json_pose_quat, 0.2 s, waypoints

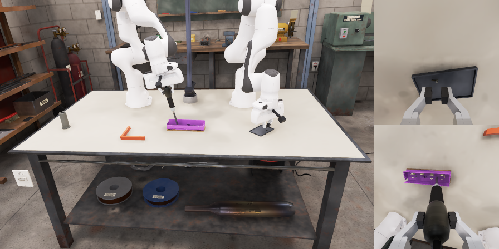R 430 -61 218, 2 21 -98, -6 -98 -21, 35. L 448 459 37, 0 0 -100, 61 -79 0, 14. Camera 1770 240 674, -89 -14 -43, -13 99 -5
{"right": {"position": [0.430, -0.061, 0.218], "rotation": [0.103, -0.994, 0.032, -0.007], "gripper": 0.035}, "left": {"position": [0.448, 0.459, 0.037], "rotation": [0.000, 0.946, 0.323, -0.001], "gripper": 0.014}}

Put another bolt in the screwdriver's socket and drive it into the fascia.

{"right": {"position": [0.430, -0.060, 0.218], "gripper": 0.000}}
